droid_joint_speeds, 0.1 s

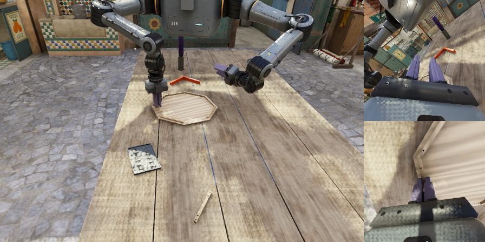R joints 90 19 -109 97 -70 -2 133, 449 -65 47, 0 2 -100, -58 81 1, 8. L joints 75 61 -103 102 -70 78 121, 281 198 184, -64 -77 0, -44 36 -82, 27. Torso joints 355. Base. Camera 1405 273 595, -82 -19 -54, -23 97 1

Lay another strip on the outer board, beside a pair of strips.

[-0.01, -0.02, -0.01, -0.06, 0.01, -0.03, 0.03, 1.00, 0.01, -0.01, -0.01, -0.01, -0.01, 0.01, -0.01, 0.72, 0.000, 0.000, 0.000, 0.00]
